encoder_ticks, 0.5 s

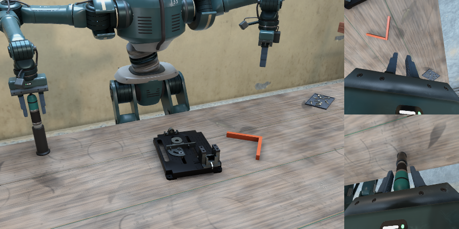R joints 76 107 -87 115 -91 78 8, 275 -508 164, 0 0 -100, 0 -100 0, 46. L joints 121 61 -114 111 -76 87 -84, 420 288 277, 0 -1 -100, -77 63 -1, 22. Torso joints 401. Base. Camera 1364 -460 655, -82 34 -45, 38 92 0
2910,3263,1053,3356,1017,2938,2144,46,3419,2745,746,3306,1186,3042,1096,22,401,0,0,2048

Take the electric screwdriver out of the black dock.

2910,3263,1054,3357,1017,2939,2144,0,3419,2744,746,3306,1186,3042,1096,22,401,0,0,2048
